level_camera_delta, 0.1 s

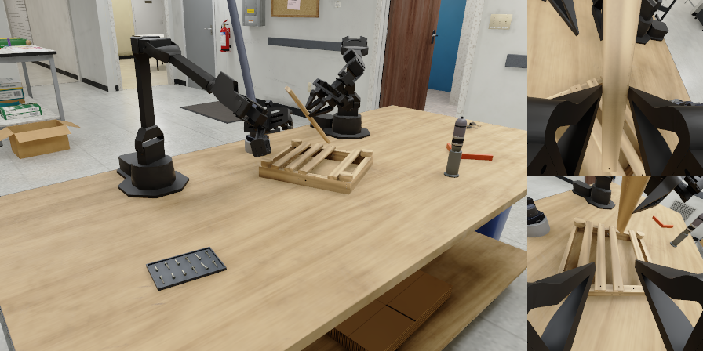R 63 327 1185, 58 47 67, 82 -32 -48, 46. L 148 299 1282, -72 66 -21, -47 -24 85, 28. Camera 512, 0 37 93, 100 0 0

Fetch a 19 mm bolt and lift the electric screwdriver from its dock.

R479514484475493504500 L509528507517496482490
